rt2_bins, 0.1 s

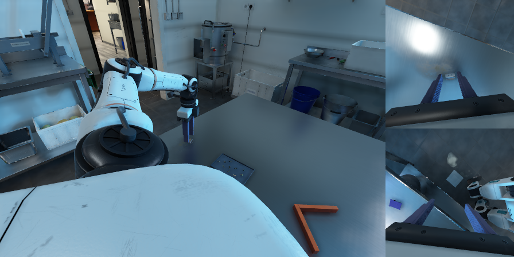R 341 -250 878, 0 0 -100, -86 50 0, 97. L 243 740 791, 1 0 -100, 57 82 1, 46. Base. Head 75 35. Camera 92 85 1311, 21 79 -58, 97 -25 0

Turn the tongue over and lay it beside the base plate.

0 128 128 128 128 128 128 61 130 128 126 128 130 128 163 128 128 128 128 128
